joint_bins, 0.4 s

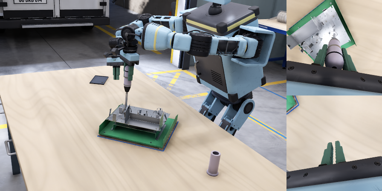R joints 101 67 -98 99 -82 57 -7, 491 -339 863, 11 34 -93, 57 -79 -22, 8. L joints 119 10 -93 60 97 -91 51, 602 60 1023, 1 -1 -100, 1 -100 1, 36. Torso joints 446. Base. Camera 1226 1378 1546, -44 -81 -39, -89 45 6

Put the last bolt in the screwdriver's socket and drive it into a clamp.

128 113 118 68 127 174 131 21 120 129 125 130 123 135 128 0 131 128 128 128
